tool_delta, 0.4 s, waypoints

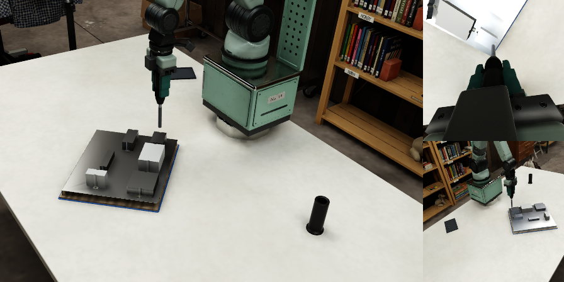R -103 712 1285, -1 100 0, -57 0 82, 33. Camera 1687, 4 57 82, 100 -7 0

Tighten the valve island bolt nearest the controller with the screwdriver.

R526470493500500564467
